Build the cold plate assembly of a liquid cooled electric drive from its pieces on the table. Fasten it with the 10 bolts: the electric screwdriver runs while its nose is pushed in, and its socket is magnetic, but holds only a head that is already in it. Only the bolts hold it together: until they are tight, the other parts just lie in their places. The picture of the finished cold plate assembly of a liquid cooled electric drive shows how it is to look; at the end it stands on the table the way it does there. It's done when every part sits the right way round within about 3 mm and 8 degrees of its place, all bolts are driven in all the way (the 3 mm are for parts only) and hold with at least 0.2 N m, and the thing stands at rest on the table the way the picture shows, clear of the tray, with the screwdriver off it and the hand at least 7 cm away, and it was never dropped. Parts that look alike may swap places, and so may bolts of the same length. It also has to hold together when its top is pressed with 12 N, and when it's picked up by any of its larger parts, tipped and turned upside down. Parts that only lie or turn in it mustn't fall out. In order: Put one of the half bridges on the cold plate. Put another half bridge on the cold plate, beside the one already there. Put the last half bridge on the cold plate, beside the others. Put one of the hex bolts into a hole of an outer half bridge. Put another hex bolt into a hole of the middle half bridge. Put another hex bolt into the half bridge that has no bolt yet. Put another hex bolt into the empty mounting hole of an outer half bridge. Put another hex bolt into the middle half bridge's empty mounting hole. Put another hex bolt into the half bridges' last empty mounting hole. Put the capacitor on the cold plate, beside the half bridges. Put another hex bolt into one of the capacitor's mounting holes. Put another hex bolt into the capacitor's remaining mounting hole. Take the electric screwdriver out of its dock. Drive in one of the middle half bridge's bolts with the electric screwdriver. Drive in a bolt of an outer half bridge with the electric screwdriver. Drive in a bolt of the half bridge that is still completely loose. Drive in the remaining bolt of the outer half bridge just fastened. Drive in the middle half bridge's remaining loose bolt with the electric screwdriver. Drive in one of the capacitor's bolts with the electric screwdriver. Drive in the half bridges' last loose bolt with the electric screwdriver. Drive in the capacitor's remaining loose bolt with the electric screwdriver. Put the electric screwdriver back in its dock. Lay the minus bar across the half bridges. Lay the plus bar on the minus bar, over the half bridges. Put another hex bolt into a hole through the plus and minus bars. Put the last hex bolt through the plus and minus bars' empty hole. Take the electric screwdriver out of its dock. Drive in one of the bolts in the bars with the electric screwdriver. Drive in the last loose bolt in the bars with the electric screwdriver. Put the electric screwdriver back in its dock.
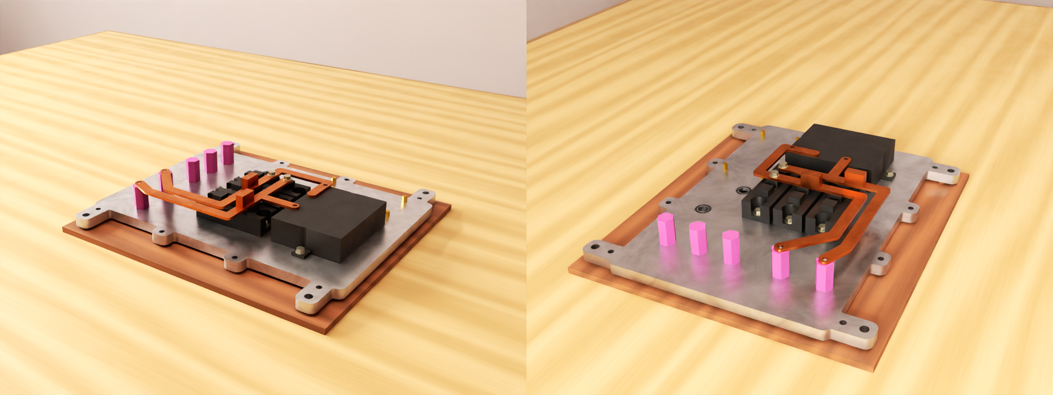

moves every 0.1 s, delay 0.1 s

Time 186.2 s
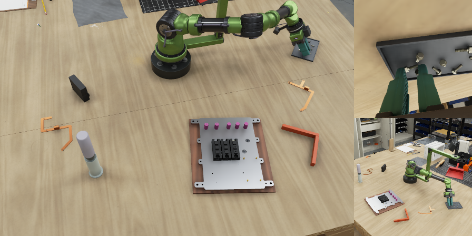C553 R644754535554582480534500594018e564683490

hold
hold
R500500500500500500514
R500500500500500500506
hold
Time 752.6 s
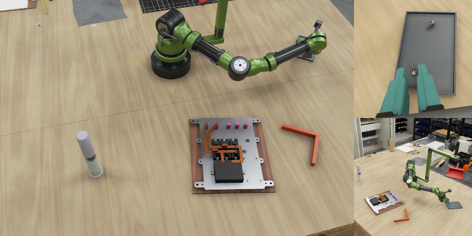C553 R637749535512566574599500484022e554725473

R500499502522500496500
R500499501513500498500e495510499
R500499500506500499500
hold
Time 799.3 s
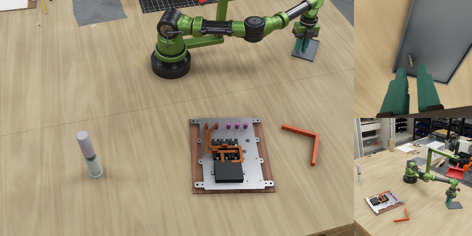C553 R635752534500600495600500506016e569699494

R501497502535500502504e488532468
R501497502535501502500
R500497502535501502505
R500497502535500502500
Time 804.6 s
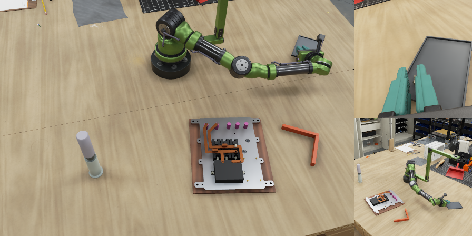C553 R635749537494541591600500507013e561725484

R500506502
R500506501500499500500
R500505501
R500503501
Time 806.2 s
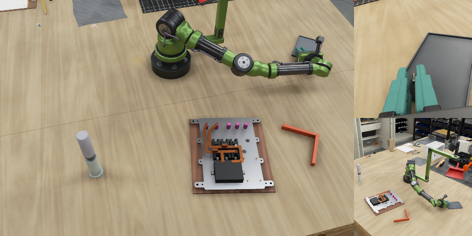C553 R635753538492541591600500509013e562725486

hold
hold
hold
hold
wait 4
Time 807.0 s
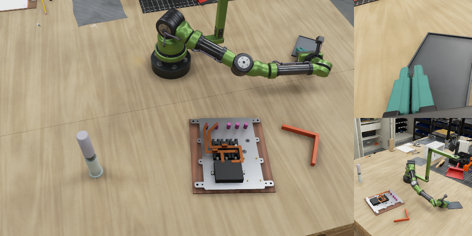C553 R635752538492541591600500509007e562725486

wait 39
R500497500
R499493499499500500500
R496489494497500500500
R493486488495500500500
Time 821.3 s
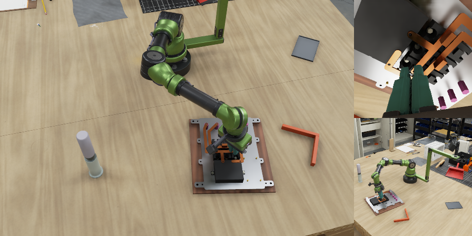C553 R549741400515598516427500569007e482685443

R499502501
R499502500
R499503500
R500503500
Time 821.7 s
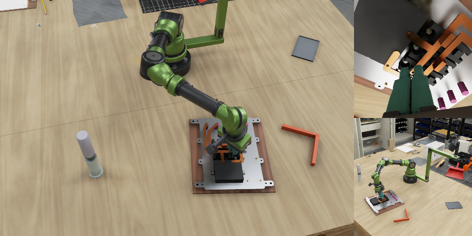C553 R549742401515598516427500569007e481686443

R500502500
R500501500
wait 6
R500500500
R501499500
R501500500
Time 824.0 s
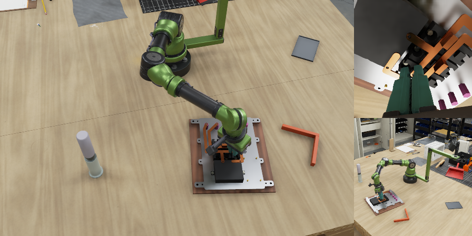C553 R549743401516598516427500569007e481686443

hold
R500502500
R499502500
hold
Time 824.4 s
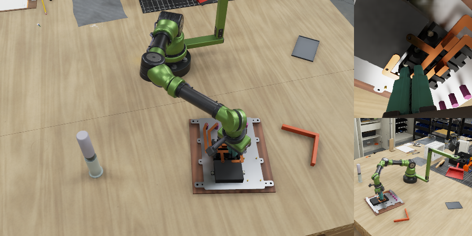C553 R549744401515598516427500569007e481687443

hold
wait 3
R500500500501500500514
R500500500501500500506e500504499
hold
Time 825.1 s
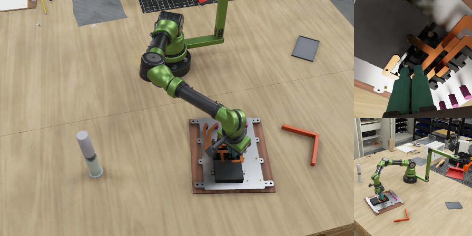C553 R549744401516597517428500569007e481688443

hold
hold
hold
hold
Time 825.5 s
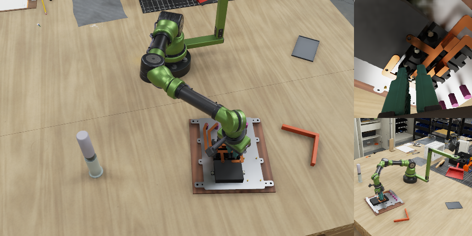C553 R549744401516597517428500569013e481688442

hold
hold
hold
hold
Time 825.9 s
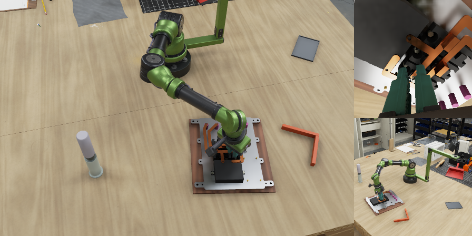C553 R549744401516597517428500569013e481688442

hold
hold
hold
hold
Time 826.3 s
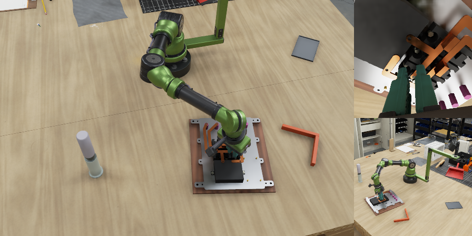C553 R549744401516597517428500569013e481688442

hold
hold
hold
hold
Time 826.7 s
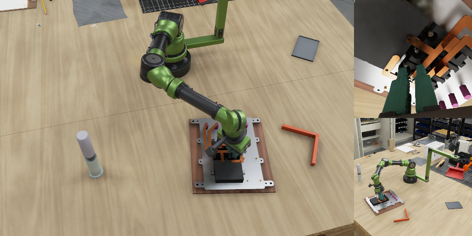C553 R549744401516597517428500569013e481688442

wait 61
R499498500
R499494500500500501504
R495488500499500501500
R489483500499500501512
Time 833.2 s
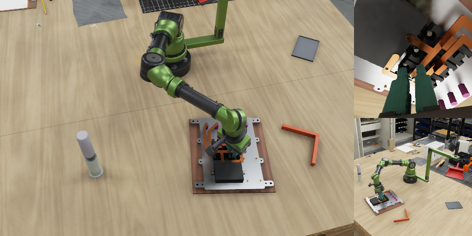C553 R548742401515598516428500569017e481686443

R478479499498501502500
R468478498497502503523
R458478497496502504500e472483513
R450480498495502505536
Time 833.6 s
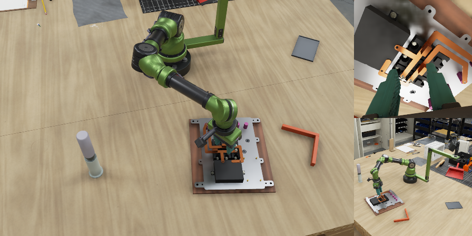C553 R535732400511599511429500571048e472678447

R446482498495503505500
R445483497495503506528e470483521
R445484497495503506500
R445484498496504505505
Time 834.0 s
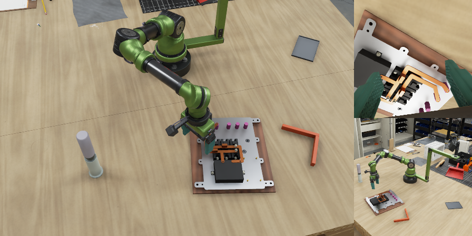C553 R512725399504600503432500574090e459671456

R445486498497504504500e477487522
R446488497498504503500
R450489497498504503500
R454491498498503504500e491485519
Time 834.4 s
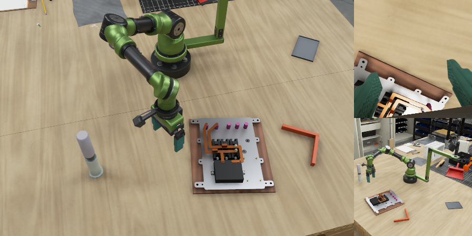C553 R491720398500600499436500577094e451667464

R456492498498502504500e508464524
R452491498497503504500e522451527
R446489498496504505500e523459524
R443491497496504505500e515476516
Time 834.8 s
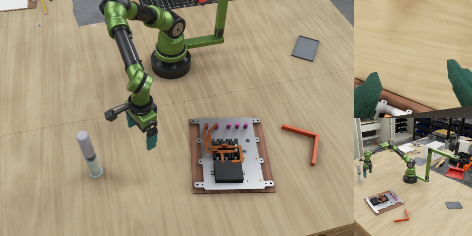C553 R468716398493600495440500580094e456650476

R444494495496503505500e507489508
R448498492497502504500e504497500
R453501490498501503500e504503493
R462503488499501502500e503507489
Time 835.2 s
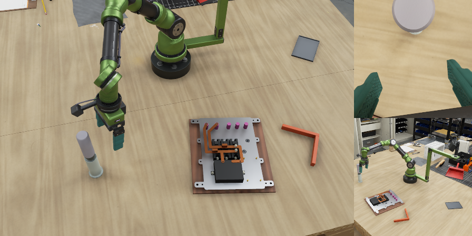C553 R445714394487599491443500582094e458648477

R471505489499501502500
R482505491e501508490
R490503494
R496501496
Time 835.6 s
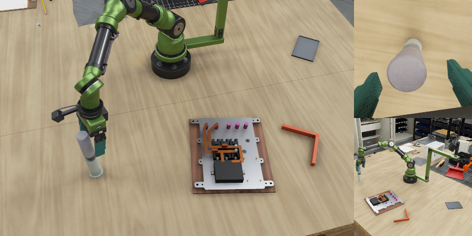C553 R437716391486599490444500583094e458651473

hold
hold
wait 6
R500500500500500500493
R498502499
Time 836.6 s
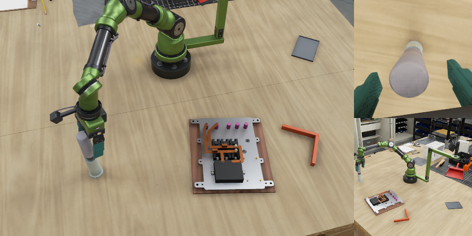C553 R436716390486598490444500583094e458651472

R496505498500500500476
R494509496
R492511495500500500468
R492511495
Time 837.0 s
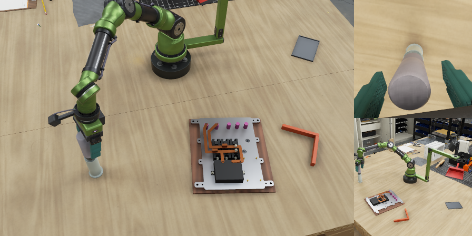C553 R434719389486598490444500583072e457653471

R493507496
R496504497
hold
hold
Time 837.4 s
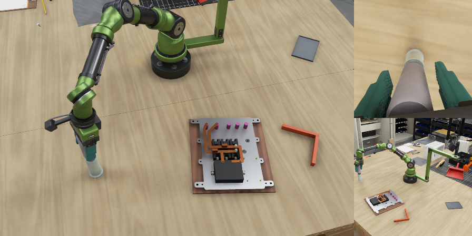C553 R432721388486598490444500583062e456656469

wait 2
R501500500500500500460
R501500500500500500460
R500500500500500500460
R500500500500500500460
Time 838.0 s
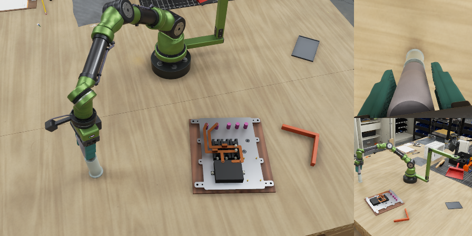C553 R432721388486598490444500583045e456656469

R500500500500500500490
R500500500500500500490
R500500500500500500490
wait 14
R500499500
R500494500
R500488501
R501479500500500501500
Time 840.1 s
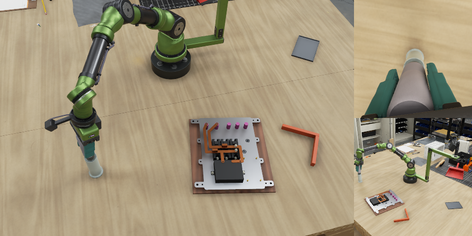C553 R432719388486598490444500583040e457655469

R502472500
R502469500499500502500
R501470501
R502470501500500502500
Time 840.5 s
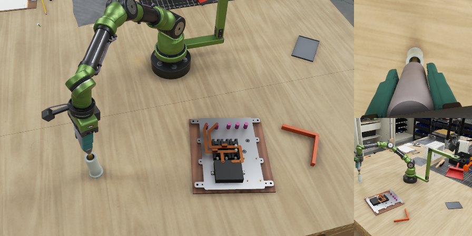C553 R433709388484598490444500583040e459653469

R502471501500500502500
R502476500499500502500
R501483500
R500490501
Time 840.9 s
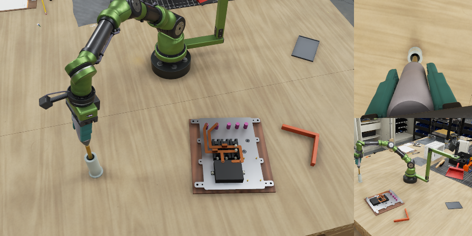C553 R433698388481598489444499583040e463651469

hold
hold
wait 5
R502499500
R506499502
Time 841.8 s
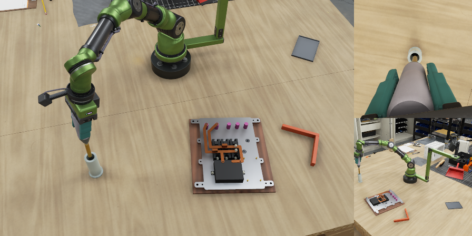C553 R433697388481598489444499583040e463651469

R514498504
R522497506
R532497507501500499500
R542495509502501497500
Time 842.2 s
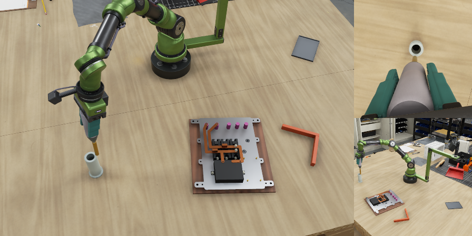C553 R441696390481598489444499583040e465647472

R550494509502501496500
R555495509503501495500
R556495510504502494500
R556495511504502493500e511495502
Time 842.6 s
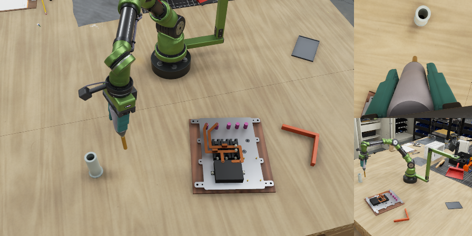C553 R465694394488599494446499584040e473641476

R555495511504502493500
R555495510504503494500
R556495509503503495500
R556496509502503496500
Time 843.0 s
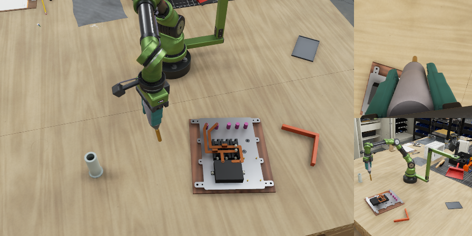C553 R486693398496600499449499586040e477640476

R555497509
R555498508499502500500
R555500508498503502500
R554501507498503504500
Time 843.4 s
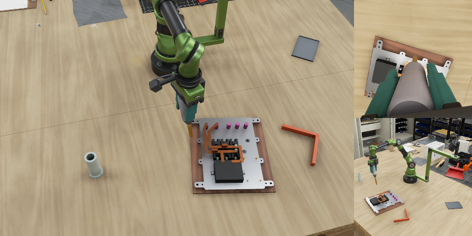C553 R513692402497600499452500588040e487638476

R554501507497503505500
R554502507497502505500
R552504507497502504500e524508489
R549507506498502504500
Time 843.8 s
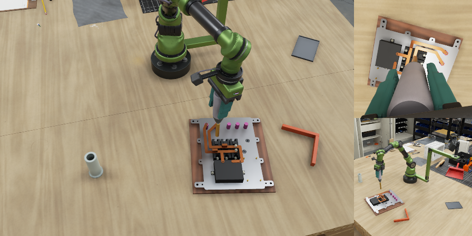C553 R536694405489599495456500590040e498640472

R541508506498501503500
R532508505498501502500
R521507503499501501500
R511507502500500501500
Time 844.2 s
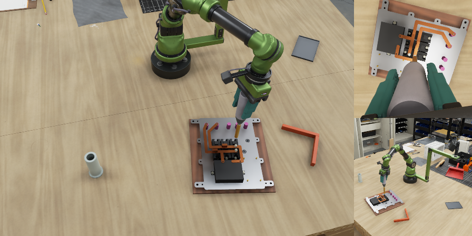C553 R550698407485599493457500590040e507644469

R504504501
hold
hold
R500499500
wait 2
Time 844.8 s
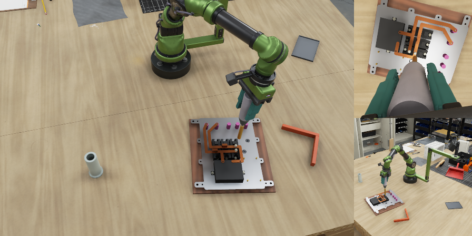C553 R551699407484598493457500590040e507644469

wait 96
R500500500
R500502499
R499504499
R499504500
R499504501
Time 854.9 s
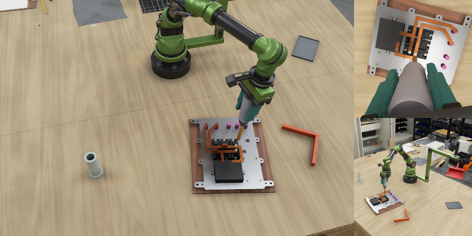C553 R551701407484598493457500590040e507644468

R499504500
R499505500
R499505500
R499504500
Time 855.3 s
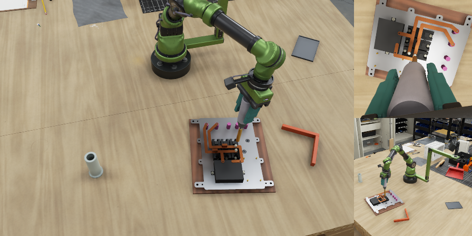C553 R551703407484598493457500590040e506644468

R499504500
R499505500
R499505500
R499504500
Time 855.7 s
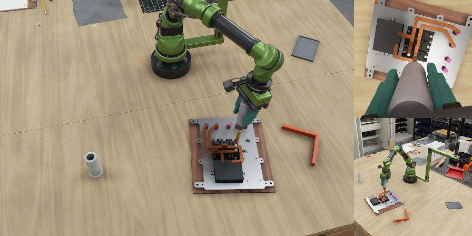C553 R550705407484598493457500590040e506644468

R500504500
R500505500
R500504500
R500503500
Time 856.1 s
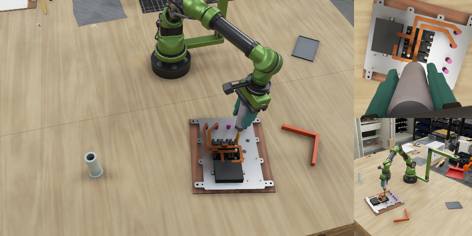C553 R550708407484598493457500590040e506645467

R500503500
R500503500
R500503500
R500503500
